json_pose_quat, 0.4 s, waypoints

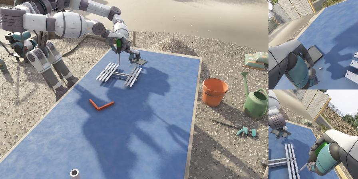R 720 -172 329, 16 13 -98, 62 76 20, 21, tips 22 36 154, 34 77 155, 9 78 154. L 720 215 24, 1 3 -100, -52 -85 -3, 0, tips 24 -44 134, 27 -73 136, 9 -54 93. Base. Camera 1231 -1426 968, -24 77 -59, 95 31 2
{"right": {"position": [0.720, -0.172, 0.329], "rotation": [0.055, 0.337, 0.936, 0.089], "gripper": 0.021, "thumb": [0.022, 0.036, 0.154], "index": [0.034, 0.077, 0.155], "middle": [0.009, 0.078, 0.154]}, "left": {"position": [0.720, 0.215, 0.024], "rotation": [0.017, -0.962, 0.273, -0.003], "gripper": 0.000, "thumb": [0.024, -0.044, 0.134], "index": [0.027, -0.073, 0.136], "middle": [0.009, -0.054, 0.093]}, "base": [0.000, 0.000, 0.000]}

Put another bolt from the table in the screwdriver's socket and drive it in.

{"right": {"position": [0.719, -0.172, 0.330], "gripper": 0.006, "thumb": [0.024, 0.065, 0.143], "index": [0.031, 0.063, 0.150], "middle": [0.009, 0.065, 0.148]}, "left": {"thumb": [0.024, -0.044, 0.133], "index": [0.027, -0.073, 0.135]}}
